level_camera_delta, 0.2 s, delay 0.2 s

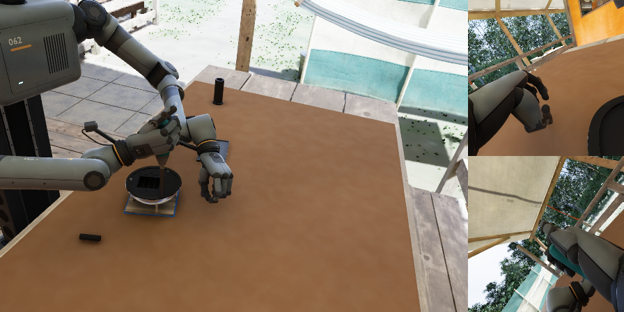R -102 436 825, 43 -30 85, 84 -21 -50, 0, tips 70 94 79, 24 39 85, 6 32 77, -12 28 71. L 5 667 779, -3 88 -48, -59 37 72, 1, tips 17 -34 108, 25 -59 109, 6 -44 75, -13 -40 67. Base. Camera 1478, 6 55 83, 99 -10 0

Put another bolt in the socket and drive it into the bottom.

R499500498500500500500t497501501i500500493m500501492r500501494 L500500500500500500499t500500500i500500500m500500500r500500500 B500500500
